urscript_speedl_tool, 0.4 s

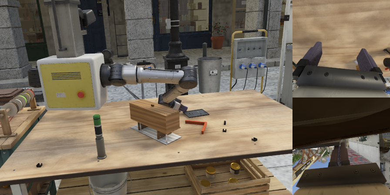R 226 596 1561, 83 48 27, -31 -1 95, 3. L -283 385 1715, 0 100 0, 99 0 -14, 94. Base. Camera 629, -2 30 95, 100 6 0

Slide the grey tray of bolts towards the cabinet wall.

speedl(in_tool([0.044, 0.067, -0.079, -0.01, -0.01, -0.02]), a=5) # right
rq_move(255) # right
speedl(in_tool([0.000, 0.000, 0.000, 0.00, 0.00, 0.00]), a=5) # left
rq_move(0) # left
set_base([0.000, 0.000, 0.000])
